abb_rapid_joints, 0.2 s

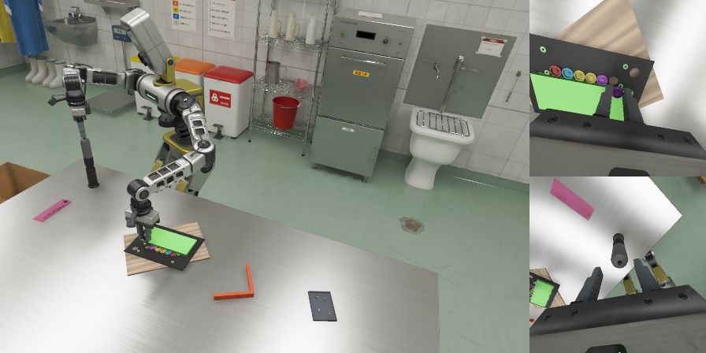R joints 103 10 -83 81 -79 101 -91, 441 8 273, 0 0 -100, -28 -96 0, 56. L joints 63 66 -69 67 -98 83 25, 458 511 54, -1 0 -100, 43 -90 0, 19. Torso joints 364. Base. Camera 902 1476 986, -62 -57 -53, -71 70 9
T_ROB_R: MoveAbsJ [102.7,10.2,-83.3,81.1,-78.8,100.7,-91.3], vmax, fine, tool0;
T_ROB_R: g_MoveTo 55.8;
T_ROB_L: MoveAbsJ [63.2,66.5,-68.9,67.2,-98.0,82.9,24.9], vmax, fine, tool0;
T_ROB_L: g_MoveTo 19.4;
Set_torso [364.1];
Set_base [0.0,0.0,0.0];

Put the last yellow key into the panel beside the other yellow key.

T_ROB_L: MoveAbsJ [62.6,65.5,-69.0,63.8,-98.3,81.6,23.8], vmax, fine, tool0;
T_ROB_L: g_MoveTo 9.4;
Set_base [0.0,-0.1,0.0];
